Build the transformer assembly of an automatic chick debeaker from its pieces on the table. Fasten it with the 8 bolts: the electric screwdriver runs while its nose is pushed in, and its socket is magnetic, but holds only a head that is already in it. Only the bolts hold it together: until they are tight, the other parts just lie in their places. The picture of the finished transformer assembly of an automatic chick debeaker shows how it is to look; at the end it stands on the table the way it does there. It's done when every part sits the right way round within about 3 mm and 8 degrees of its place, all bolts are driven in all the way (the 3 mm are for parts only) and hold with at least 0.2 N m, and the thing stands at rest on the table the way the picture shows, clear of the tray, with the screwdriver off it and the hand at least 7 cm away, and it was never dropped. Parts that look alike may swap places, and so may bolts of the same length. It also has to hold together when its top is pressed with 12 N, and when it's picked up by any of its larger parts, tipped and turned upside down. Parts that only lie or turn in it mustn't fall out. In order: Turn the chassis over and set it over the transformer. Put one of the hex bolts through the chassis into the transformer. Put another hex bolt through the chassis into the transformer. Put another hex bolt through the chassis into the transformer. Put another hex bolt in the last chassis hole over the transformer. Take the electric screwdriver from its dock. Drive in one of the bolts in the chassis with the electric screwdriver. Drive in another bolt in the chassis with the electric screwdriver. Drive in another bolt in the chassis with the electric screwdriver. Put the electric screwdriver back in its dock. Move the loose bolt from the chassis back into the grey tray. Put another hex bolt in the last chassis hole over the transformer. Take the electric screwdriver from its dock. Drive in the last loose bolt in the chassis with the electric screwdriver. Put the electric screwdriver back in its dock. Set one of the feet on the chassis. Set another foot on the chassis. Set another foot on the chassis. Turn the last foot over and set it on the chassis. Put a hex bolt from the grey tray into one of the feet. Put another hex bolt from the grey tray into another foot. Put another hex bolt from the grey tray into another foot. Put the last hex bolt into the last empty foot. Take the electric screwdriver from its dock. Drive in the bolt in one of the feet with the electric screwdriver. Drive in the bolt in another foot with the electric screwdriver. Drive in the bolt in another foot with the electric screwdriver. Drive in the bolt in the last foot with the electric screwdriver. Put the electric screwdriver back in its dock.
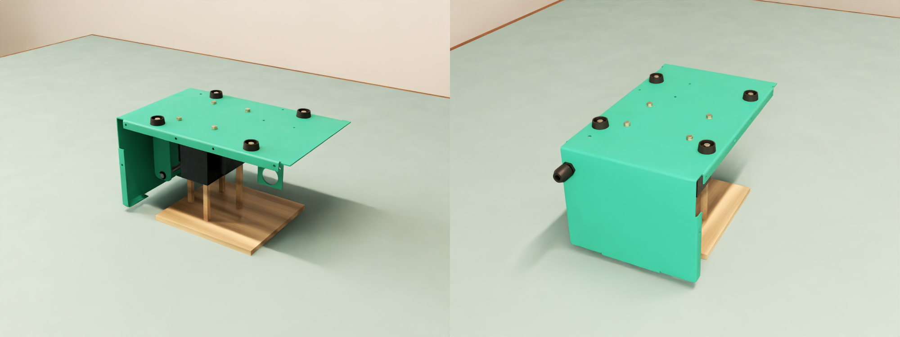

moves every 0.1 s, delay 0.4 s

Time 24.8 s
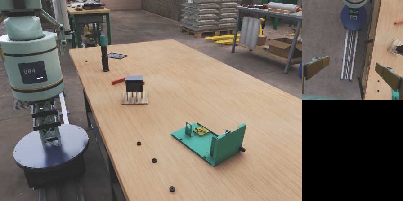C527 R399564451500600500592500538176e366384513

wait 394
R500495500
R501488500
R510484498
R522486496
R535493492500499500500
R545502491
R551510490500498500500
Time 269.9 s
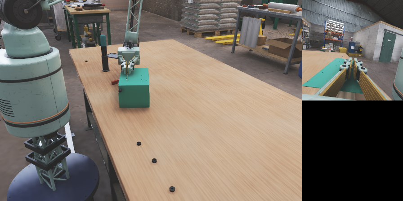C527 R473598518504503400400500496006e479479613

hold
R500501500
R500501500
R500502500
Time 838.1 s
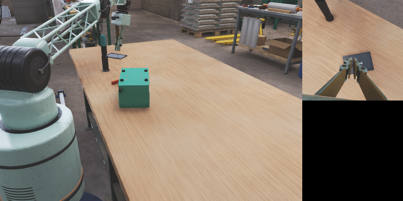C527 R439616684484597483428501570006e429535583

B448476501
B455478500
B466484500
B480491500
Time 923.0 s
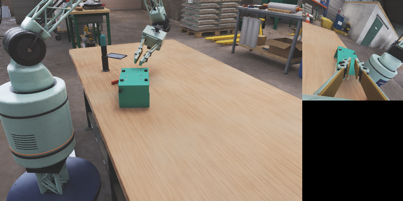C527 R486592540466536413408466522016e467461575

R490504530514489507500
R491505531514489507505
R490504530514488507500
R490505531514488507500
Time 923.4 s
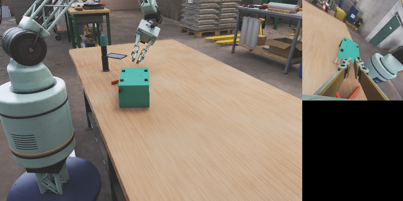C527 R482595553475549417411454499013e456454579

R490504530513487507500
R491505530513487507503
R490504531513487507500
R490504531512487507500
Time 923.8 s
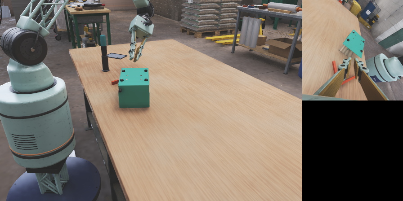C527 R478597565484562423419448475013e445448580

R490504531512486506500
R490505531512486506500
R490505531512486506500
R490505532512486506500
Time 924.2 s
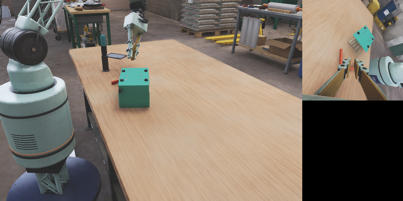C527 R474598578492573432431446451017e436442581

R490504531511485506504
R490505532511485506500
R490505532511485506500
R490505533511484505500
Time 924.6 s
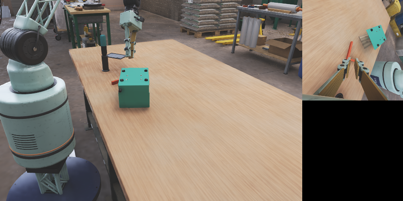C527 R469601593499582443451450428016e427438581

R490505533511484505500
R489505533511484504500
R489504533510484504500
R489505533510483504500
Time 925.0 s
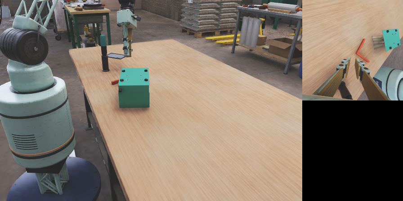C527 R465602604502589454470456415020e423436581

R490506534510483504503
R490505534510483503503
R490504534510483503503
R489505534510483502503
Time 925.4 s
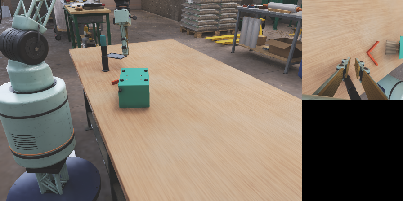C527 R460604620507594468497468405020e416434581

R489505534510483502496
R489505535509483501500
R489505535509483501500
R488505536509482501500
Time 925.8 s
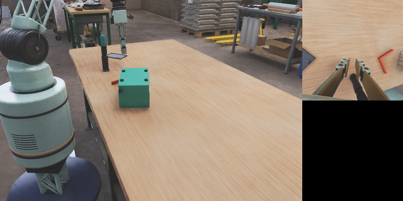C527 R456607634509598481522479405023e412433583

R490506535509482500500
R489507536509482500500
R488509537509482499500
R488510538508483499500
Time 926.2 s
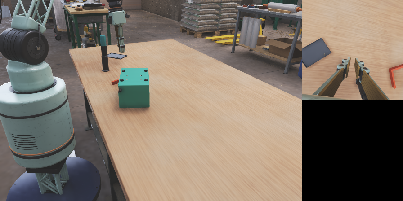C527 R451608646511599492543488410019e410434585

R487514541507484499500
R487518541506486499500
R490523532504491500500
R493522522503495500500
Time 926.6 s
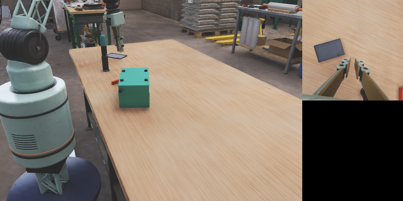C527 R447611661512599506565496424019e407435588

R497520510
R499515503
R501509500
hold
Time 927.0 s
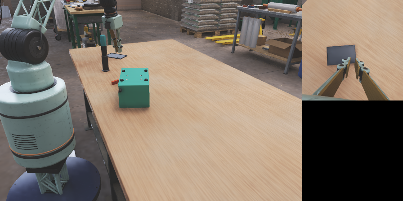C527 R441619678512598514579499438019e406444599

hold
hold
hold
hold
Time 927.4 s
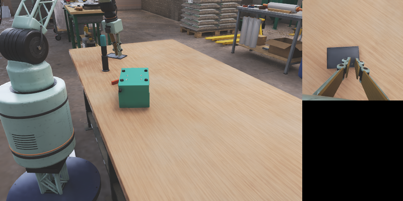C527 R440624680512598515579500439019e407446602

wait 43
R500500500500500500497
R500501500500499500500
R500502499500498500504
R500503499500498500500
R500503499500498500515
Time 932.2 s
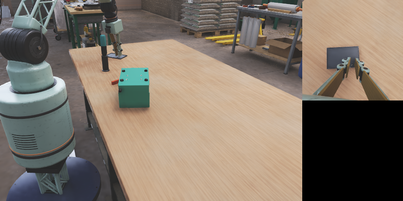C527 R441624680511598516579500439019e407446602

R500503500500498500500
R500504500
R500505500
R500505500500500500485
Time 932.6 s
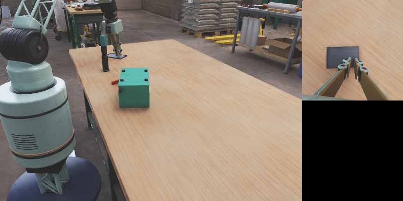C527 R441625680511598516581500441013e407446602

R500503500
R500502500
R500500500
hold
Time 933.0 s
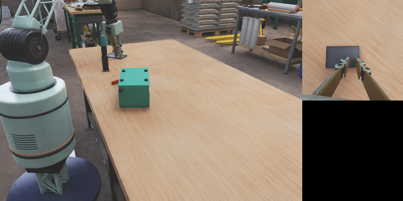C527 R441627680511598516581500442028e408447602

hold
hold
hold
hold
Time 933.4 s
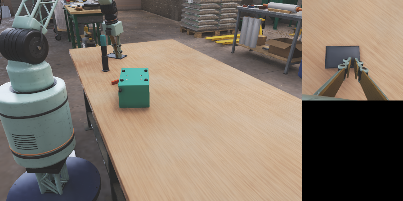C527 R441627680511598516582500442013e408447603

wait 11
R500500501
hold
hold
hold
hold
hold
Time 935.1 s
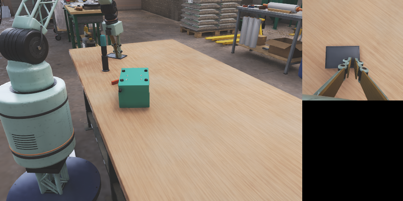C527 R441627680511598516581500442013e408447603

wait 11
R500500500500500500494
hold
hold
hold
hold
hold
hold
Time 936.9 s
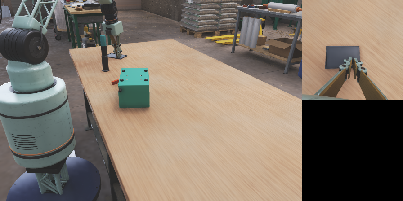C527 R441627680511598516581500442006e408447603

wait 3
R500499500
R500494500
R500491500
R502494501
R503500502
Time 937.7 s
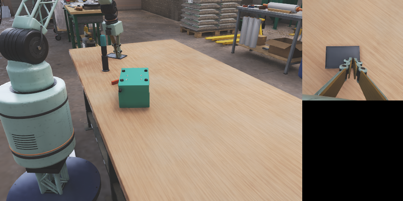C527 R441627680511598516581500442006e408447603

R502505501
R500506500
hold
R500502500
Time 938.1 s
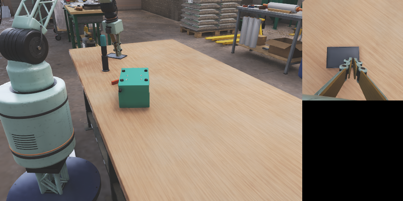C527 R441625680511598516581500442006e408446602

hold
hold
hold
hold
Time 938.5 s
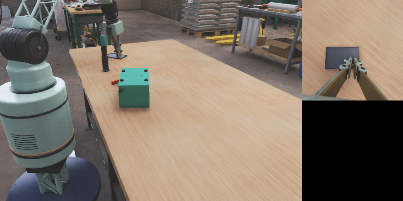C527 R441627680511598516581500442006e408447603

R500501500
R500502500
R500503500
hold
R500500500
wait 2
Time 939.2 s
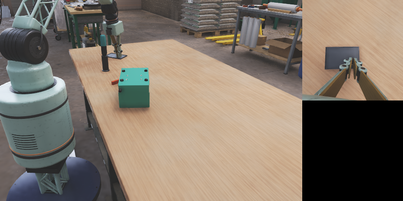C527 R441627680511598516581500442006e408448603

hold
hold
R500500500500500500507
hold
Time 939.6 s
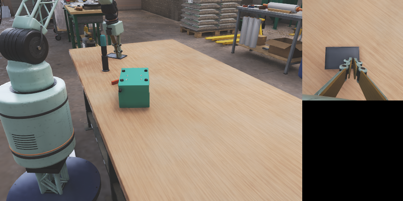C527 R441627680511598516581500442006e408448603

hold
hold
hold
hold
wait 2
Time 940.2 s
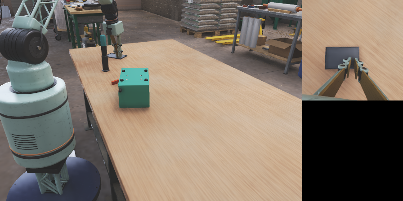C527 R441627680511598516581500442013e408448603

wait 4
R500499500
R500495500500501500500
R500490500500503500504
R501490500500509500500
R501494500500514500503
R501497500500517500500
R501497500500519500500
R502497499499520500500
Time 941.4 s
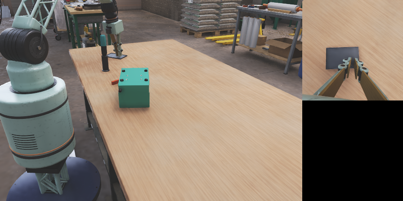C527 R441625680511598516580500439017e408447602

R502497500499519500500
R502497499500517500500
R501498499500515500504
R502503499500509500500
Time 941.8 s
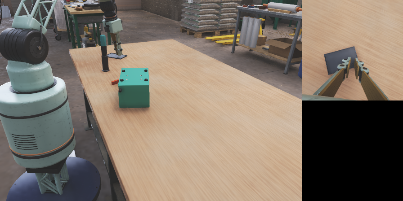C527 R442623680515598512559501419016e406446602

R502507500499504499500
R502506500500501499497
R500502500500500500500
R500500500
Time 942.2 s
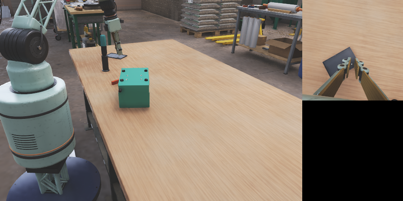C527 R443622680516598508541501409020e405447603

hold
hold
hold
hold
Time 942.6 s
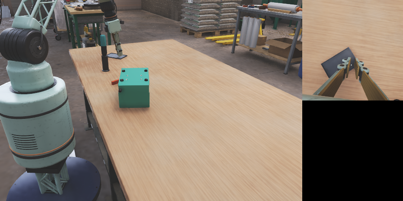C527 R443624679517598508540501408018e405448604

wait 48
R500500500500500500496
R500501500
R499503500500499500493
R499503500
R499503500500499500500
R500504500
R500505500
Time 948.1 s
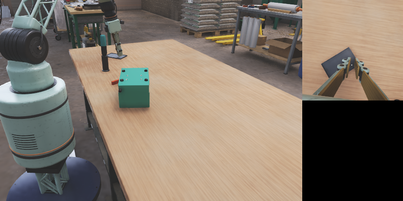C527 R443624680517598508540501408013e405448604

R500505500
R500503500
R500503500
R500502500
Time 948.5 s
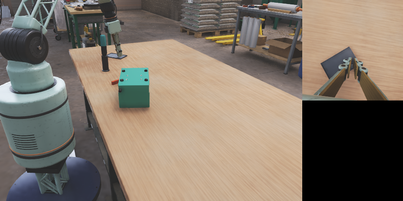C527 R443626680517598508541500409011e405449605

R500502500
R500502500
R500500500
hold
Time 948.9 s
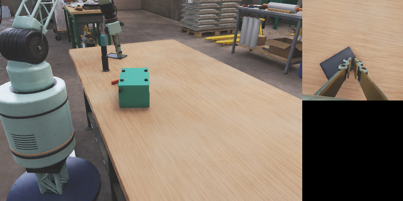C527 R443627680517598508541500409010e406450606

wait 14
R500500500500500500496
hold
hold
hold
hold
hold
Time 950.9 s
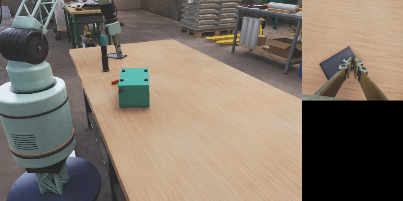C527 R443628680517598508541500409005e406450606

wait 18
R500498500
R500491499
R502483495500501500500
R505476486500503499500
R509475475499506499500
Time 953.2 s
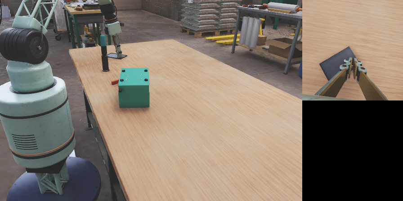C527 R443628680517598508541500409005e406450606

R513476463497511499500
R516479457494515499500
R516484454492517498500
R516486456490518497500
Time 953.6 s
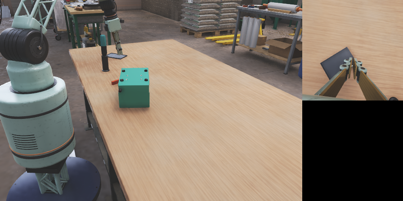C527 R445619674518598507537500407005e405443599

R516489456490519496500
R516490457489519495500
R515491456489518494500
R515491457489517494500
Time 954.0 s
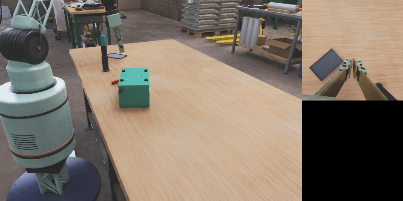C527 R451611656520598496515493401005e406437591

R515491457489517493500
R516491459489517492500
R515491459489517492500
R515491459489517491500
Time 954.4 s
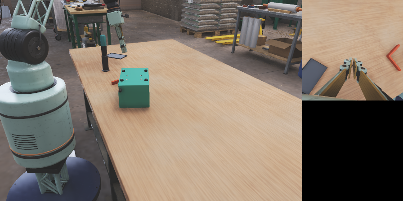C527 R456608641523595481492482402005e407435588

R514491459489516491500
R514492460489516490500
R514491460489515490500
R514492460488515489500
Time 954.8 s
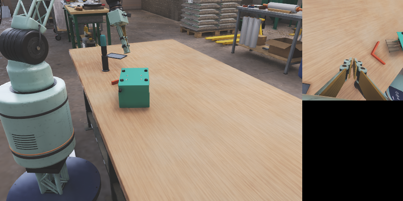C527 R463604623525590464468473409005e410435587

R514491460488514489500
R514492461488514488500
R514491461488514488500
R514492462488513487500
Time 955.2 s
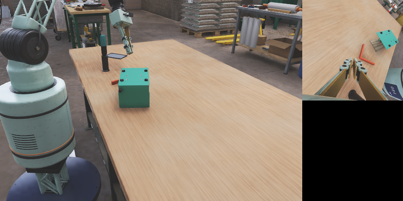C527 R469599605526580446442468425005e415437587

R513492462487513487500
R513492462487512487500
R514492463487511487500
R513491462487511487500
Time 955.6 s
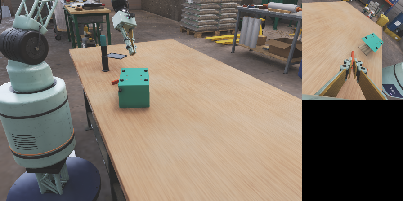C527 R475596589526567430424469443005e421441590

R513492463486511487500
R513491463486510487500
R513492463486509487500
R513492463486508487500
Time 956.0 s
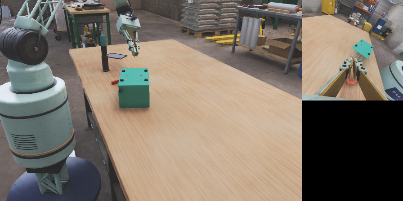C527 R480592575523553419412475459005e426445592

R514494463485508487500
R514495461485508487500
R515498458485508488500
R514502457486508491500
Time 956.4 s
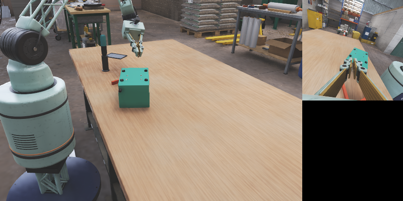C527 R485589560518535408404486475005e437453594

R513509463489507495500
R509514473492505498500
R505516486495502500500
R502515495
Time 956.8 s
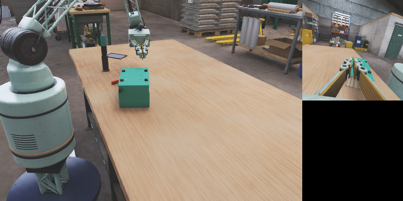C527 R492587541510513401400500490005e455466593

hold
R500503500
hold
hold
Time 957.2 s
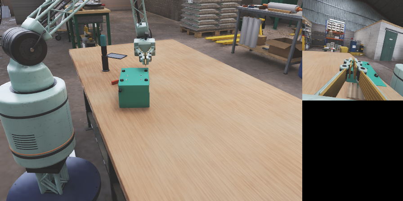C527 R494593534504505400400501496005e465476593

hold
hold
hold
hold
hold
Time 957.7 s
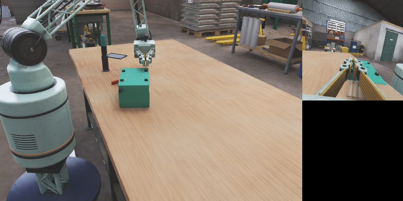C527 R494594534505505400400501495005e465476594

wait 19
R500502500
R500504500499501500500
R500506500
R500506500499500500500
R500506500
R500506500
hold
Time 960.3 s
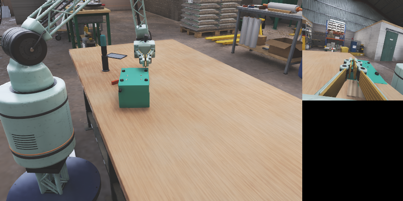C527 R494594534505505400400501495005e466477594

R500501500500500500500
hold
hold
hold
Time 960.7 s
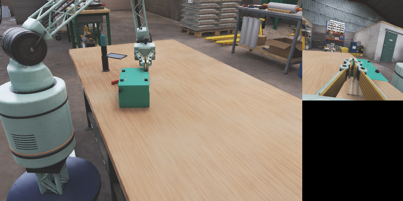C527 R494597534505503400400501495005e467480595

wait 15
R500501500
R500502500
R500502500
R500502500
R500502500
R500502500
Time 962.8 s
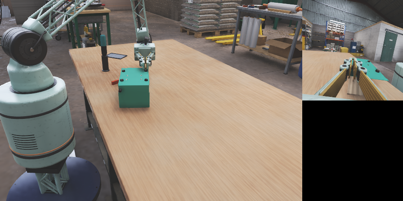C527 R494597534505503400400501495005e467481595

hold
R500501500
R500501500
R500502500
